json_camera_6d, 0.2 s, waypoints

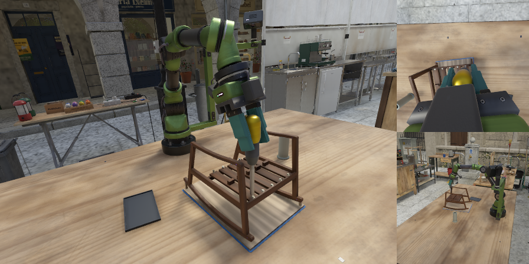R 113 18 409, 32 95 4, -78 29 -56, 39. Camera 416, -9 -93 -35
{"arm": {"position": [0.113, 0.018, 0.409], "rotation": [0.538, -0.144, -0.831, -0.779, 0.292, -0.555], "gripper": 0.039}}

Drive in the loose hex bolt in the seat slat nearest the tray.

{"arm": {"position": [0.097, -0.006, 0.422], "rotation": [0.539, -0.141, -0.830, -0.779, 0.291, -0.555], "gripper": 0.029}}
